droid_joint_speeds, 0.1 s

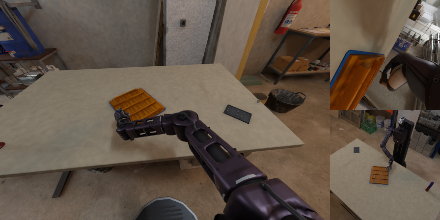R joints 72 -6 -107 71 -4 -57 21, 603 176 47, 90 -29 -33, 28 96 -7, 0, tips 15 35 90, 16 45 92, 5 37 56, -8 35 50, -18 34 46. Torso joints 569. Base. Head -5 45. Camera 132 -8 532, 70 -6 -71, -9 -100 0

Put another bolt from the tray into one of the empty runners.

[-0.04, 0.00, 0.00, -0.04, -0.05, 0.03, 0.04, 1.00, 0.000, 0.000, 0.000, 0.000, 0.000, 0.000, 0.000, 0.000, 0.000, 0.000, 0.000, 0.000, 0.000, 0.000, 0.000, 0.000, 0.000, 0.000, 0.00, 0.00, 0.00]
